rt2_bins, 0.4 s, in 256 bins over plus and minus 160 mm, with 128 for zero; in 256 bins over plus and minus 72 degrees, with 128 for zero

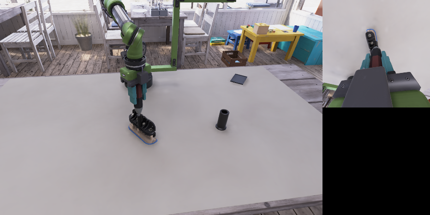R 465 -11 204, 0 0 -100, 57 -82 0, 31. Camera 1067 -12 604, -80 11 -60, 13 99 1

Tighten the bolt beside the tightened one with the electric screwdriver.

0 125 132 126 128 128 128 255
